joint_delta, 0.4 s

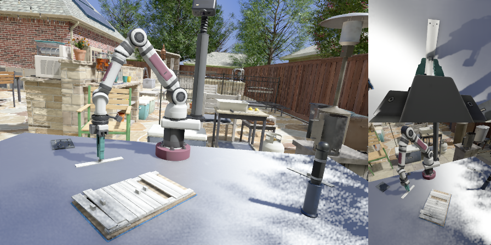R joints 61 35 121 -7 28 -17, 163 -295 33, 0 0 -100, -77 -64 0, 19. Camera 1064 57 396, -98 -1 -21, -3 100 7

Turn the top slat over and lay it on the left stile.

R501524497507474506500
